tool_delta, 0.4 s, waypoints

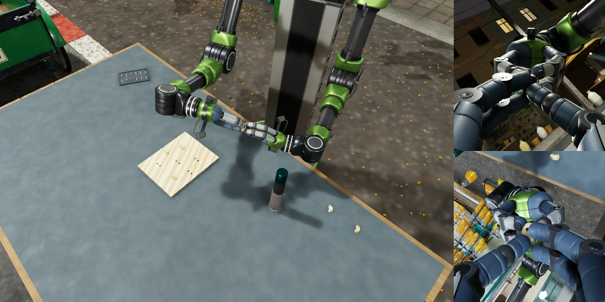R 38 728 691, 82 57 7, -49 63 60, 0, tips 0 -8 144, 12 8 146, -12 8 146. L 66 747 692, -82 -57 -9, -51 66 55, 0, tips 0 6 144, 12 -6 146, -12 -7 145. Base. Camera 992, 0 78 63, 100 0 0

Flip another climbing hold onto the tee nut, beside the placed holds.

R500500501t500506498i500495498m500495498 L500500501500500500517t500513501i500488500m500488501
